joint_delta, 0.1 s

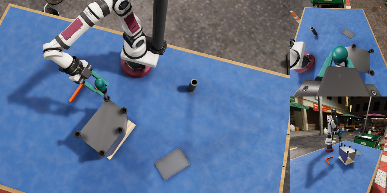R joints 37 4 105 -2 113 -160, 285 -39 339, 10 64 -76, 99 -15 1, 34. Camera 560 228 1307, -29 -10 -95, -29 96 -1

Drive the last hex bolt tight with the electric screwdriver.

R502506496497503498490
